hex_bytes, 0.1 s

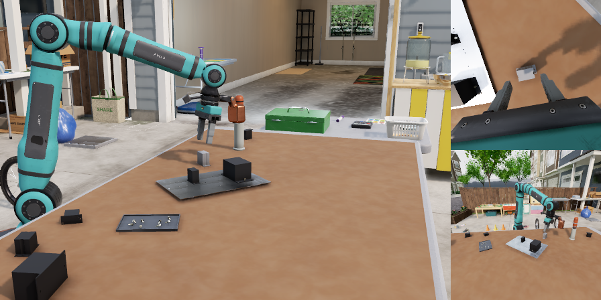R -75 380 1659, -14 99 -8, -50 0 87, 60. Camera 475, 0 25 97, 100 0 0

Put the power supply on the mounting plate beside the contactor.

7F97FD8558057EF80373F
